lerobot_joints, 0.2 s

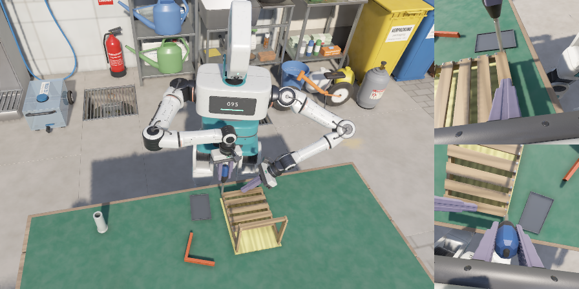R joints 86 16 -91 119 -95 92 83, 312 -15 194, 3 -1 -100, 34 -94 2, 34. L joints 38 69 -85 129 -115 25 -25, 288 90 72, 14 -71 -69, -98 -20 0, 0. Torso joints 407. Base. Camera 1306 -53 1395, -71 0 -71, -5 100 4
{"right_j1.pos": 86.3, "right_j2.pos": 16.3, "right_j3.pos": -90.5, "right_j4.pos": 119.0, "right_j5.pos": -95.0, "right_j6.pos": 91.5, "right_j7.pos": 82.8, "right_grip.pos": 27, "left_j1.pos": 37.6, "left_j2.pos": 68.6, "left_j3.pos": -84.8, "left_j4.pos": 128.6, "left_j5.pos": -114.7, "left_j6.pos": 24.8, "left_j7.pos": -25.2, "left_grip.pos": 0, "t1.pos": 407.2, "forward.pos": 0.0, "left.pos": 0.0, "turn_left.pos": 0.0}

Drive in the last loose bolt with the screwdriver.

{"right_j1.pos": 85.5, "right_j2.pos": 16.8, "right_j3.pos": -90.8, "right_j4.pos": 118.9, "right_j5.pos": -95.5, "right_j6.pos": 90.4, "right_j7.pos": 82.0, "right_grip.pos": 0, "left_j1.pos": 37.7, "left_j2.pos": 68.3, "left_j3.pos": -84.9, "left_j4.pos": 128.1, "left_j5.pos": -114.6, "left_j6.pos": 25.4, "left_j7.pos": -25.3, "left_grip.pos": 0, "t1.pos": 406.5, "forward.pos": -0.1, "left.pos": 0.1, "turn_left.pos": 0.0}
